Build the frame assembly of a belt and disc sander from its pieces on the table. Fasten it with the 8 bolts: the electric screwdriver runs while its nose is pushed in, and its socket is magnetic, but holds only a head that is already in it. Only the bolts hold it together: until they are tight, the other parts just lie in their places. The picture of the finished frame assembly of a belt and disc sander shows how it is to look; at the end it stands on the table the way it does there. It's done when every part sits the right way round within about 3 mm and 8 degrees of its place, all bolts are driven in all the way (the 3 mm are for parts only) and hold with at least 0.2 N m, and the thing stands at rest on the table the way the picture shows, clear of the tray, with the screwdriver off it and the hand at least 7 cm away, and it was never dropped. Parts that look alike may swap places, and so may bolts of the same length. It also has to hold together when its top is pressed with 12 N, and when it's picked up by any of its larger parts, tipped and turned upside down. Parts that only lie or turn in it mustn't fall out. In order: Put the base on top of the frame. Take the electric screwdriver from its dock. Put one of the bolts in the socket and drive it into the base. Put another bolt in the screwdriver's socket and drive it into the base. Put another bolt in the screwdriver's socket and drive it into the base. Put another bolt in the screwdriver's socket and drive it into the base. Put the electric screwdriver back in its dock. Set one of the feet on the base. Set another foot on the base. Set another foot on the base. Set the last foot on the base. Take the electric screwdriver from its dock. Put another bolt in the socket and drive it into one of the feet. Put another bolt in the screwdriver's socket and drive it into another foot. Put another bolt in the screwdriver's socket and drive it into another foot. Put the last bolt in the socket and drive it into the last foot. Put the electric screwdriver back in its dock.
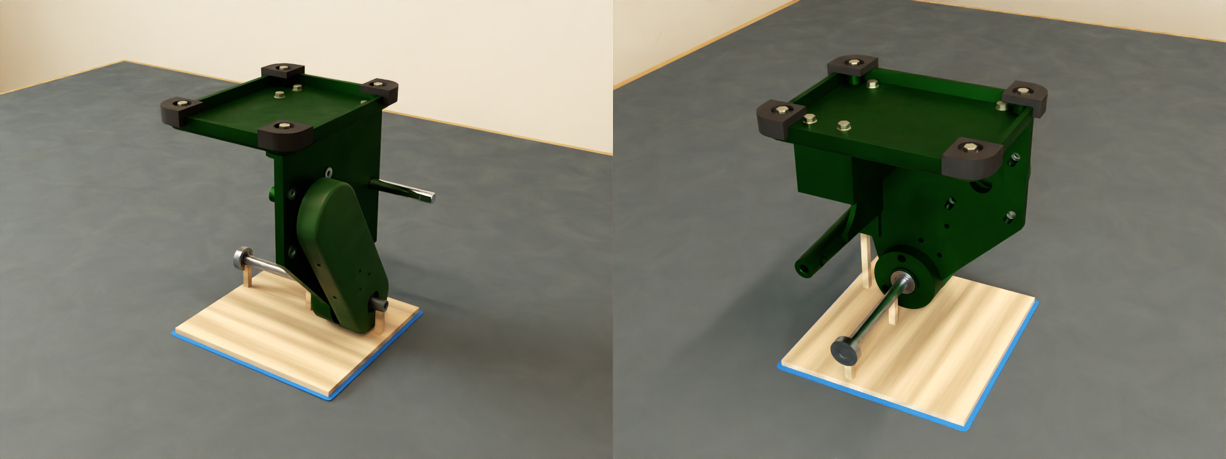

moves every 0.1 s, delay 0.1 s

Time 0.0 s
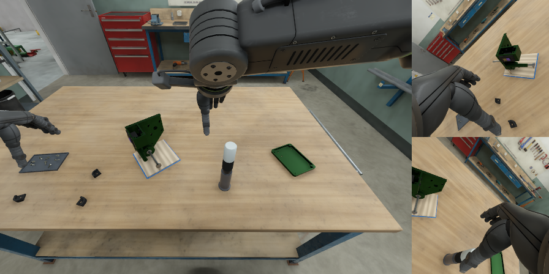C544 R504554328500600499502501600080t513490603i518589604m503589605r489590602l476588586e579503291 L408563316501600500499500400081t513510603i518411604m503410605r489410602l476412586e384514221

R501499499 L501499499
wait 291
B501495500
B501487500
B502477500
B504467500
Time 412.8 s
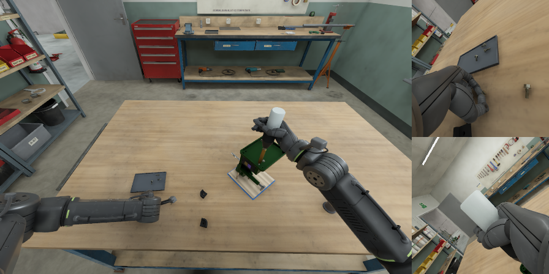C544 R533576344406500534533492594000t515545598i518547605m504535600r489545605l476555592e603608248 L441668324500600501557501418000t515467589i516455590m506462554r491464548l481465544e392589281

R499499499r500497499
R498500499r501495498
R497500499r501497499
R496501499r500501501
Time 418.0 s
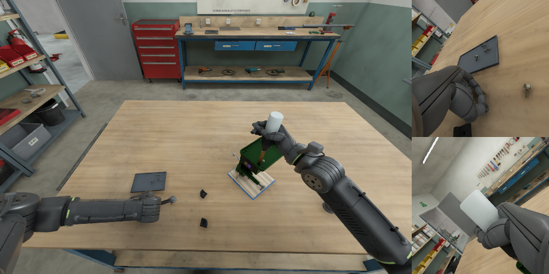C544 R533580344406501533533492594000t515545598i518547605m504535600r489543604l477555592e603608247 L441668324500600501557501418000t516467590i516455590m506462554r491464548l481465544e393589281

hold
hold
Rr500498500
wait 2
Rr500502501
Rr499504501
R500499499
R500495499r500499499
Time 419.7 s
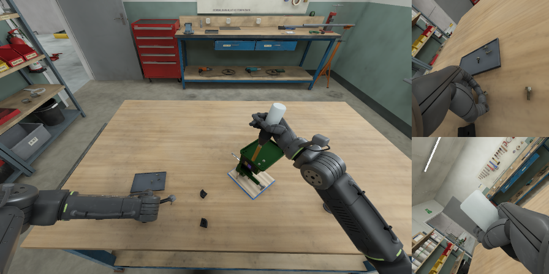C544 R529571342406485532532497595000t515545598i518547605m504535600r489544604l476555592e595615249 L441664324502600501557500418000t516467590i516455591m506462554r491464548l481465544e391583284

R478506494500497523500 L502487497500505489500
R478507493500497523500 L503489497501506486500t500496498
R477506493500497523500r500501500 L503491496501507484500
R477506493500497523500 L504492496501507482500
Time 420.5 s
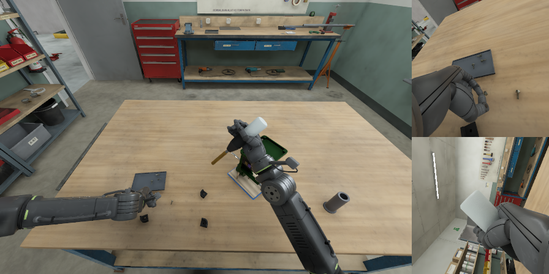C544 R515574338425438525522512597000t515545598i518547605m504535600r489544604l476555592e571628243 L445658322535594499541484410000t516467590i516455591m506462554r491464548l481465544e380576272

R468518490500495511500r500499500 L505491496500508481500
R463525488500494505500r500502501 L505492496501508482500
R459529487500493499500 L505492496501508482500
R457532485500493494500 L505492497501508482500
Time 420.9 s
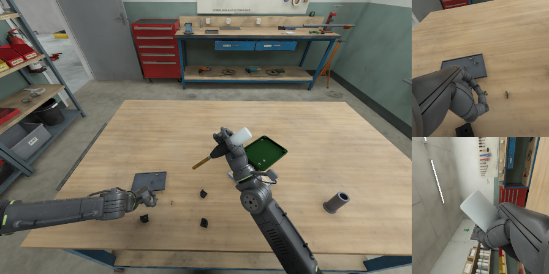C544 R504580335432429521514515598000t515545598i518547605m504535600r489543604l476555592e568629243 L447655322553584495528477407000t516467590i516455591m506462554r491464548l481465544e377573267

R459531486500493492500r500499500 L504492498500508482500
R464527488499494492500 L505493498500508482500
R474520492500495494500 L505493497501507481500
R485511496500497496500r500501500 L505493497501507481500
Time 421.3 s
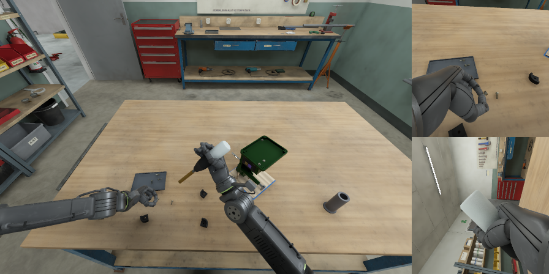C544 R492590331427434516509514599000t515545598i518547605m504535600r489544605l476555592e567629245 L449653321567573490516473405000t516467590i516455591m506462554r491464548l481465544e375572265

L505492496501507482500
L505492497501507483500
Rr500498499 L506493497501507485500
Rr501497499 L505494498500506487500
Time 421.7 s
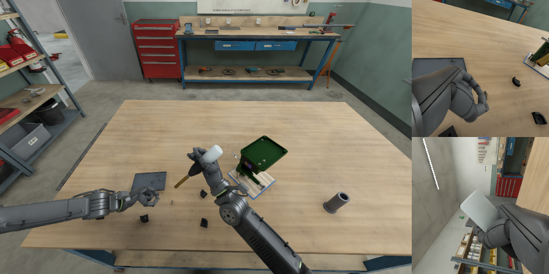C544 R488593330424436514507514599000t515545598i518547605m504535600r489545605l476555592e567629246 L451650320582556484500472404000t516466590i516455591m506462554r491464548l481465544e375571265

L504496498500504491500
Rr500499500 L503497499500502495500
Rr499501500
R501498498
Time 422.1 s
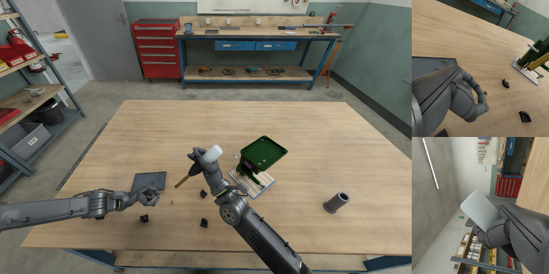C544 R488593330424436514507514599000t515545598i518547605m504535600r489543604l476555592e567629246 L452648320586547481493473404000t516466590i516455591m506462554r491464548l481465544e376571267

hold
Rr500499500
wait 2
Rr500501501
hold
Rr500502500
Rr500501500
Rr500500499
Rr501496499
hold
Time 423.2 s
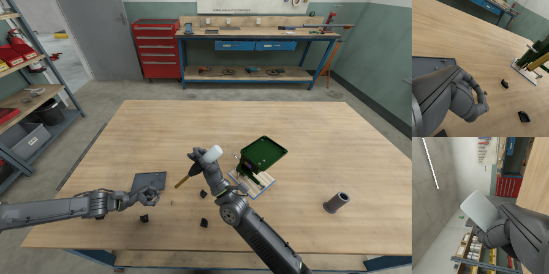C544 R488593330424436514507514599000t515545598i518547605m504535600r488544604l476555592e567629246 L452648320586547480493473404000t516466590i516455591m506462554r491464548l481465544e376571267

hold
Rr500502501
Rr499504501
Rr499503501
Rr500499499
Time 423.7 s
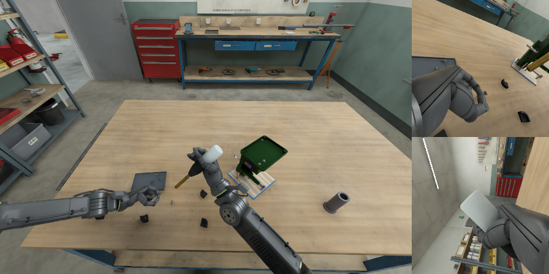C544 R488593330424436514507514599000t515545598i518547605m504535600r489545605l476555592e567629246 L452648320586547480493473404000t516466590i516455591m506462554r491464548l481465544e376571267

Rr501496498 Li501504498
Rr501496499
hold
Rr500500501
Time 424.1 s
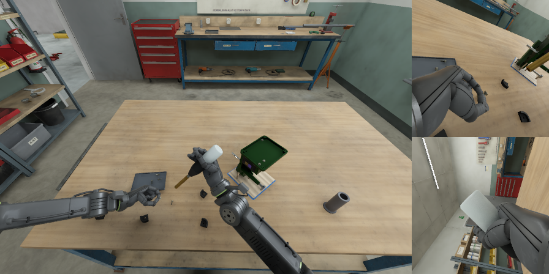C544 R488593330424436514507514599000t515545598i518547605m504535600r489542604l476555592e567629246 L452648320586547480493473404000t516466590i516455591m506462554r491464548l481465544e376571267

R500499499r499503501
R495504500501497501500r499504501
R487511502501493502500r499502500
R480518504502489502500r501498499
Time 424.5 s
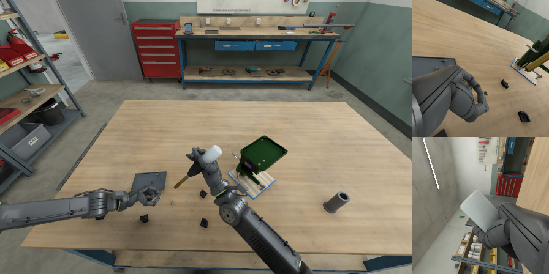C544 R487594330425435513505514599000t515545598i518547605m504535600r488545605l476555592e567628247 L452648320586547480493473404000t516466590i516455591m506462554r491464548l481465544e376571267

R475523505502486502500r501495498
R475523503502487502500 L502499500
R477522501502489501500r500498500 L502498499
R482517499502493501500r500502501
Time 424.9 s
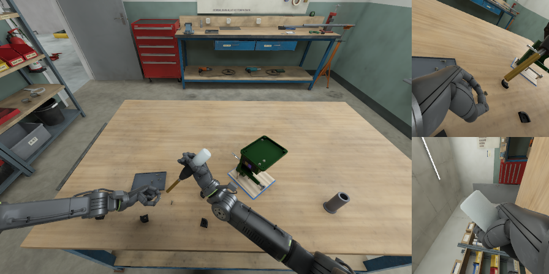C544 R478603331426432499489511599000t515545598i518547605m504535600r489542604l476555592e568624262 L452648320586547480493473404000t516466590i516455591m506462554r491464548l481465544e376571267

R487512497501496500500r499503501
R493506497r499503501 L501498499
Rr500499500
Rr501498499
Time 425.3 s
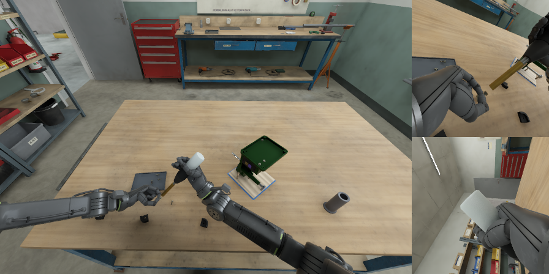C544 R474606331427432496485510598000t515545598i518547605m504535600r488545605l476555592e566624265 L453648320586547480493473404000t516466590i516455591m506462554r491464548l481465544e376571267

R500499499 L501498499
Rr500499500
Rr500499500 Lt499497499
hold
Rr500501500
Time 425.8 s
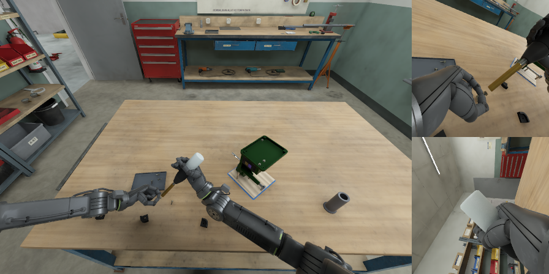C544 R474606331426432496485510598000t515545598i518547605m504535600r489543604l476555592e566624265 L453648320586547480493473404000t515467590i516455591m506462554r491464548l481465544e376571267

Lt500497498
hold
Rr500498499
Rr500497499
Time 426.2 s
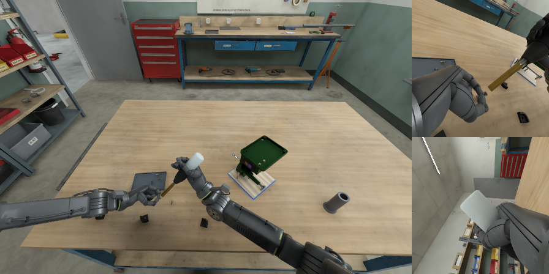C544 R474606331426432496486510598000t515545598i518547605m504535600r489543604l476555592e566624265 L453648320586547480493473404000t515467590i516455591m506462554r491464548l481465544e376571267

hold
Rr500499500
Rr500502501
hold
Li500503498
Rr500499500
hold
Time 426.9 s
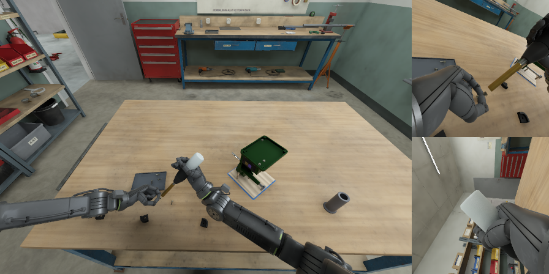C544 R474606331426432496486510598000t515545598i518547605m504535600r489544605l476555592e566624265 L453648320586547480493473404000t515467590i516455591m506462554r491464548l481465544e376571267

hold
Rr500501500
L501499500499499500500
L503499501496497499500
Rr500498499 L504498502495496499500
Rr501497499 L505497501
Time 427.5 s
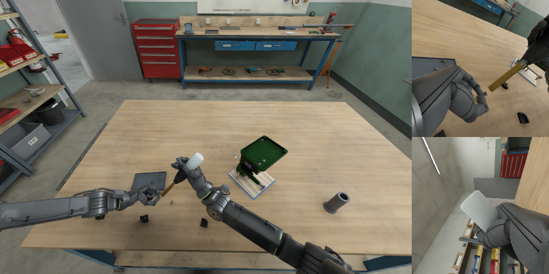C544 R474606331426432496486510598000t515545598i518547605m504535600r489545605l476555592e566624265 L453647320587546481495470405000t515467590i516455591m506462554r491464548l481465544e376571267

L505497500498498500500
Rr500499500 L504497500
Lt501496498
Rr500501500 L501498499
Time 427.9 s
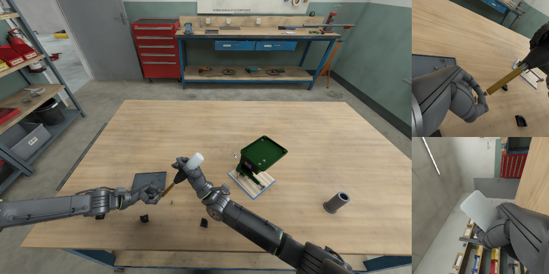C544 R474606331426432496486510598000t515545598i518547605m504535600r489543604l476555592e566624265 L454647321587545482497468405000t515467590i516455591m506462554r491464548l481465544e376571268

Rr500501500 L500498499
hold
Rr500498499 L501499498
L502499498
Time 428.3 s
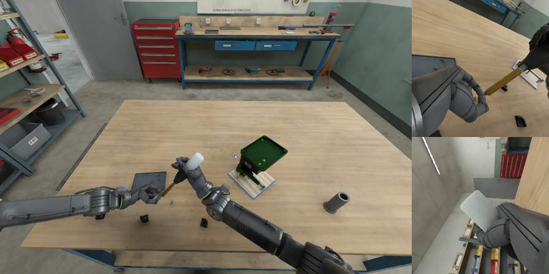C544 R474606331426432496486510598000t515545598i518547605m504535600r489544604l476555592e566624265 L454646321587545482497468405000t515467590i516455591m506462554r491464548l481465544e376570268

L502500498
Rr500499500 L502500499
hold
Rr500500501 L502500500
Rr500501501
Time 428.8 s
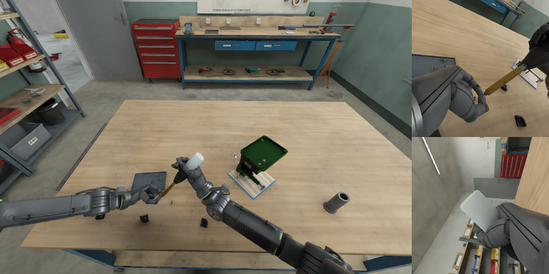C544 R474606331426432496486510598000t515545598i518547605m504535600r489543604l476555592e566624265 L454647321587545482497468405000t515467590i516455591m506462554r491464548l481465544e376571268

Rr500502501 L501499500
Rr500502500 L501498500
Rr500501500 L500498500
Rr500498499
Rr501496499 L501498499
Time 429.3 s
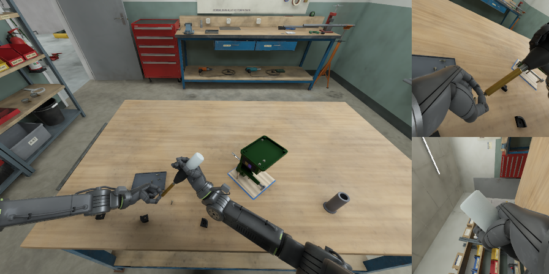C544 R474606331426432496486510598000t515545598i518547605m504535600r489545605l476555592e566624265 L454646321587545482497468405000t515467590i516455591m506462554r491464548l481465544e377570268

L502498498
Rr500499500
Rr499502501
Rr499503501
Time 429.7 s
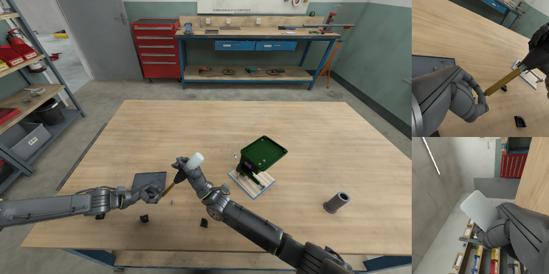C544 R474606331426432496486510598000t515545598i518547605m504535600r489543604l476555592e566624265 L454646321587545482497468405000t515467590i516455591m506462554r491464548l481465544e376570268

hold
Rr500500499
Rr501498499
Rr501497499
Rr501497499
hold
Rr499500500
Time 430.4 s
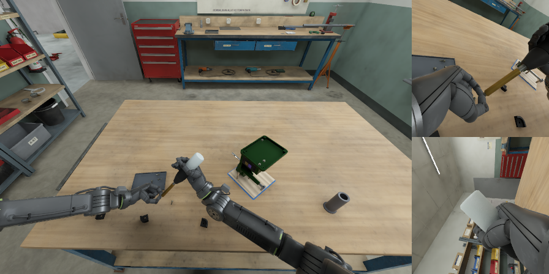C544 R474606331426432496486510598000t515545598i518547605m504535600r489544605l476555592e566624265 L454646321587545482497468405000t515467590i516455591m506462554r491464548l481465544e376570268

hold
hold
Rr500501501
hold
hold
Rr500501500
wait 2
Rr501498499
Rr501497499
L502498500
hold
Rr499500500
L502499499t500497498
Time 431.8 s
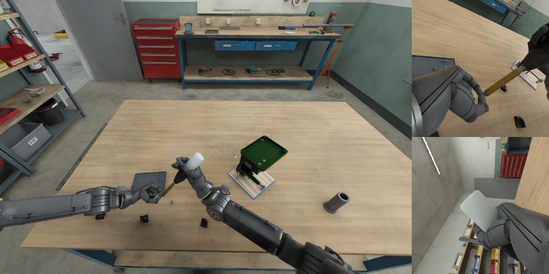C544 R474606331426432496486510598000t515545598i518547605m504535600r489543604l476555592e566624265 L455646321587545482497468405000t516467590i516455591m506462554r491464548l481465544e376570268

Rr500501500
hold
hold
Rt509528476r500498500
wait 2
Rr500502501
Rr499503501
hold
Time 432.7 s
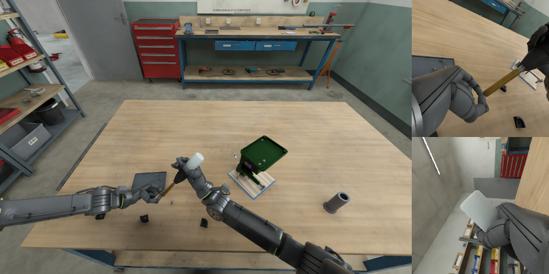C544 R474606331426432496486510598000t515545598i518547605m504535600r489545605l476555592e566624265 L455646321587545482497468405000t515467590i516455591m506462554r491464548l481465544e377570268

Rr500499499
hold
Rr501497499
hold
hold
Rr500501500
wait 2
Rr500498499
Rr500497499
hold
Rr500499500
Rr500501501
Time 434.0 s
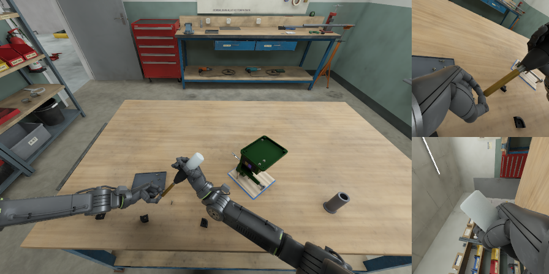C544 R474606331426432496486510598000t515545598i518547605m504535600r489544605l476555592e566624265 L455646321587545482497468405000t515467590i516455591m506462554r491464548l481465544e377570268

Rr500502501
hold
hold
Rr500499499
Rr500498499
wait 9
Lt500498499i500502499
Lt500499500i500501500
Lt500501500i500499500
Lt500502500i500498500
L499499499t500501500i500499500
L495499498t500502500i500498500m500500501r500500501l500500501
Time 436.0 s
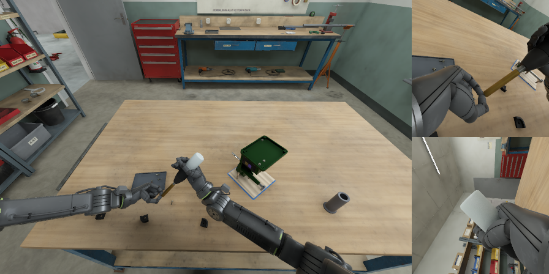C544 R474606331426432496486510598000t515545598i518547605m504535600r489543604l476555592e566624265 L455646321587545482497468405000t515468590i516454591m506462554r491464548l481465544e377570268

R502498499 L491499498502500500500t500504500i499495500m500501504
R503497499 L490499497504501501500t500505500i499494500m500501506r501502503l501502503
R505493500500500499500 L491499495507502501500i499495501m500501506r500501503l501501503
R510487502500501498500 L495498492511503502500
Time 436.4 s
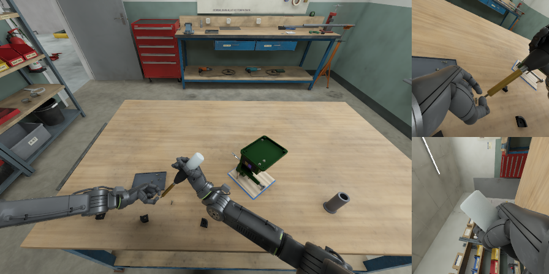C544 R474606331426432496485510598000t515545598i518547605m504535600r489543604l476555592e566623265 L452646321587546483496470405003t515472590i515449591m506464559r492465550l482466546e375570266

R516478506501503495500 L500497490515504503500m499500502r500500502l500500501
R524468509501505493500 L505496488519505504500t499501500l500500501
R530459512502506490500 L508495486522506504500m500500501r500500502l500500501
R533453515502507487500 L510495485523506505500l500500501
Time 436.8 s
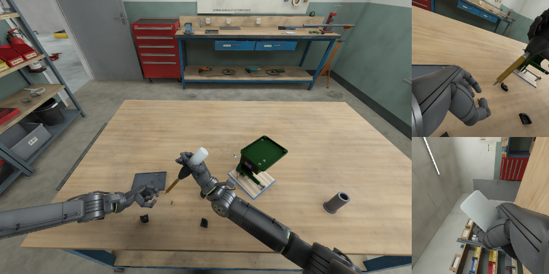C544 R480599333422437499490510599000t515545598i518547605m504535600r489543604l476555592e572622263 L452645318584552487492488401006t515474590i515447592m505464561r492466553l482466548e374575258

R535449517502509485500 L510495485523506505500r500500502l500500501
R537446518502510484500 L510495486523505505500l500500501
R538446518503510484500 L510496485523505504500
R539447518503510483500e510491508 L510496485524506504500r500501501l501501501
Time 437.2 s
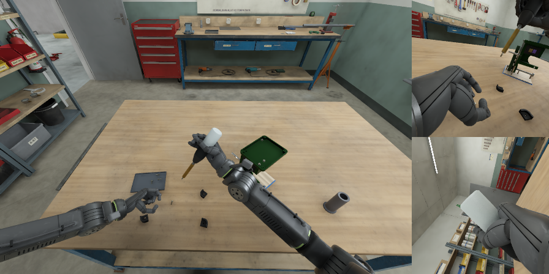C544 R491583340413451505501509600000t515545598i518547605m504535600r489543604l476555592e577621262 L455644314580559496485513402006t514474590i515447592m506464562r492466555l482466549e373581248

R539452518503511483500 L511496485524506504500e505518477
R540461520502511483500 L511496485524506505500
R542472522502512482500 L511496485524506505500
R544484522502512481500e533475513 L511496485523506504500
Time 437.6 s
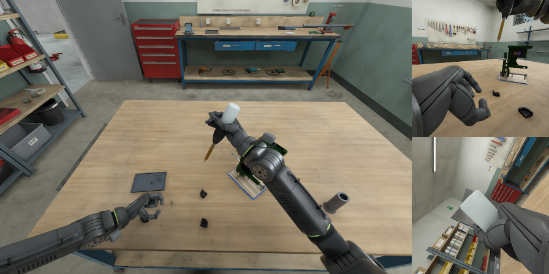C544 R503569347406470515514504599000t515545598i518547605m504535600r489543604l476555592e583616266 L458643309577563507477539411006t514474590i515447592m506464562r492466555l482467550e375587241

R544494522503512481500 L510496486522505504500
R542501520503511482500 L508495488520503504500
R536506517502510484500 L506493492517500505500
R529509513502508487500 L503490498511496505500
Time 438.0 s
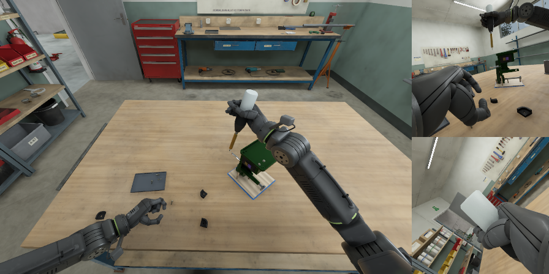C544 R518568355404489527528497596000t515545598i518547605m504535600r489543604l476555592e594608268 L461641306575564520470558424006t514474590i515447592m506464562r492466555l483467550e376591236

R521512509501506490500 L500487504505490505500
R514513505 L496485511500485505500
R507512502 L493483515496481505500
R503507500500501498500 L490482518494479505500
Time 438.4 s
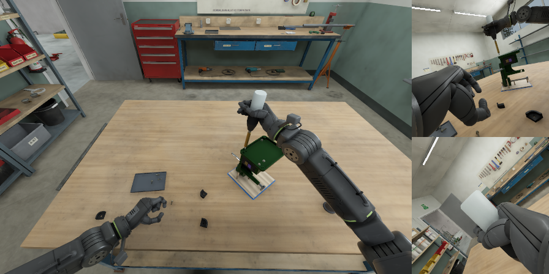C544 R524572359406499533533493594000t515545598i518547605m504535600r489543604l476555592e597606266 L461637308568567532475561425006t514474590i515447592m506464562r492466555l483467550e381597225

L488481519492477504500
L487481519492476505500
L487481520492476505500
Rt508529475 L488481520492476505500
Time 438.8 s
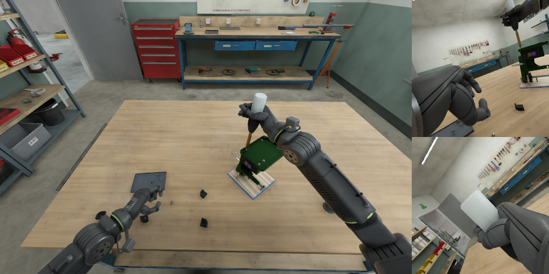C544 R525574359406500534534492594000t515545598i518547605m504535600r489543604l476555592e597606266 L457631315555573541492553416006t514474590i515447592m506464562r492466555l483467550e402614210

L488481520492476504500
L488482519493478504500
L486484516494483505500
L484487512496490506500
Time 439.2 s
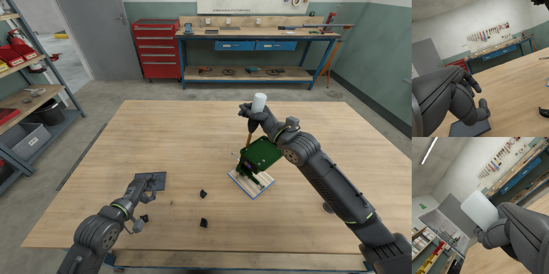C544 R525574360406499534534492594000t515545598i518547605m504535600r489543604l476555592e596606266 L452625322539580546512545412006t514474590i515447592m506464562r492466555l483467550e422625213

L480491507498498508500
L476496501500507509500
L474500496501515510500
L472502493502519511500
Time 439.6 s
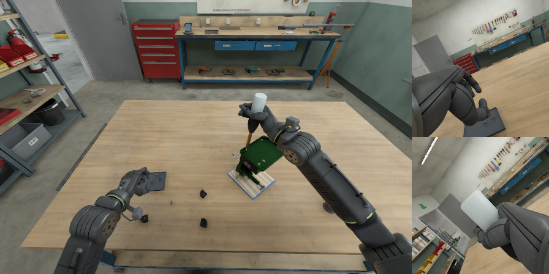C544 R525574359406499534534492594000t515545598i518547605m504535600r489543604l476555592e596606266 L445623324531584544508544411006t514474590i515447592m506464562r492466555l483467550e412622216

L471503492503521510500
L471503492503521510500e425439503
L471503492503522510500
L471504493503522511500
